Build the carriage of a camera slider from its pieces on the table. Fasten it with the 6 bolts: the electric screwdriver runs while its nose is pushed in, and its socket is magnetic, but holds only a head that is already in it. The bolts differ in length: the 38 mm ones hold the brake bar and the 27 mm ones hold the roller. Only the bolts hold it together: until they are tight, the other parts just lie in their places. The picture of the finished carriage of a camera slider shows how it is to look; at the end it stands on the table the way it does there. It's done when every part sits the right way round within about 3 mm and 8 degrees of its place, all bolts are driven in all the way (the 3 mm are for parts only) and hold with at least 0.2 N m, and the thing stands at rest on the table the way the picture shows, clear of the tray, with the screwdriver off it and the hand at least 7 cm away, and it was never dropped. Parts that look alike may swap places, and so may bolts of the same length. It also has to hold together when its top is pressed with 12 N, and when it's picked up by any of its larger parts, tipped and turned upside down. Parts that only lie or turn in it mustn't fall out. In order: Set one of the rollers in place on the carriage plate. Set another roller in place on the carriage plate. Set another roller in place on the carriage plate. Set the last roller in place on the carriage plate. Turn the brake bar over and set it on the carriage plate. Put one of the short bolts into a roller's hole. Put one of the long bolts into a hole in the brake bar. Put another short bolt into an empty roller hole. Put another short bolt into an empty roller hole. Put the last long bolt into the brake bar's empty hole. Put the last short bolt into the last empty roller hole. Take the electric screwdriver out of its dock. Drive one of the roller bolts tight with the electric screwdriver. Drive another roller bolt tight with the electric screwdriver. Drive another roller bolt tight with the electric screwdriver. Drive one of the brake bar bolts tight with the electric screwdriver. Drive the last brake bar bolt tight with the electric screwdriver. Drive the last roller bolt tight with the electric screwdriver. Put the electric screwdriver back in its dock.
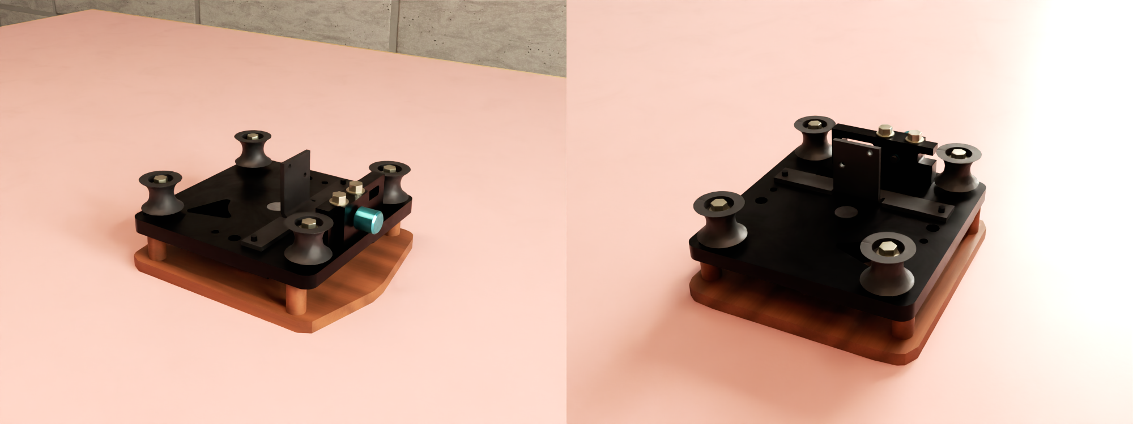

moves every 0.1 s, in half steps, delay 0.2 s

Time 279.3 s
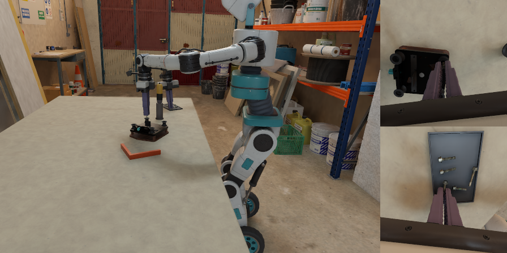C519 R468621692514599493593489536004e531544734 L452600589504600501518498598008e502530541

hold
hold
hold
hold
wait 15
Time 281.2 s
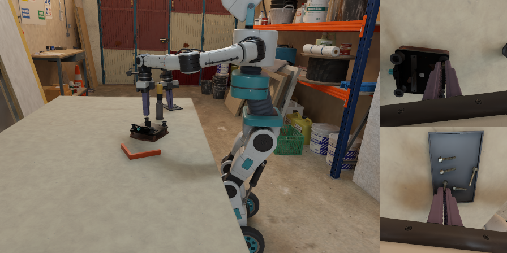C519 R468621692514599493593489536004e531544734 L452600589504600501518498598008e502530541

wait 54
L500502500
R502500499 L502506499
R503492498 L503508501
R502482496 L503508501
R501472490497494502500 L503506501
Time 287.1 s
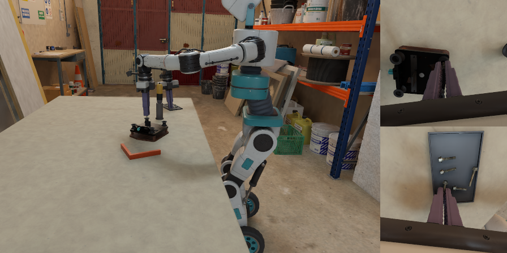C519 R468621692514599493593489536004e532544734 L453601589504600501518498598008e502530540

R504470481494484506500 L500506500500500500514
R506472467492474510500 L500506500500500500509
R510476454489464512500
R514480442488452518500 L500500500
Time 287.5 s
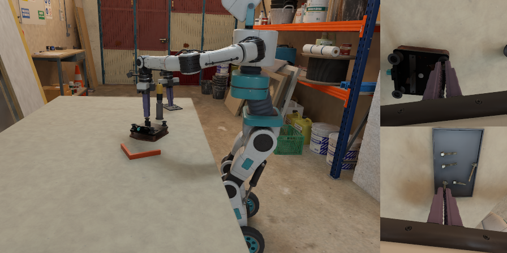C519 R469615689512599492591492541004e532542736 L453602589504600501518498598008e502531540

R516484431487446521500
R516488427488442525500e506500506
R514490428489440527500
R515490429490442528500 L500500500
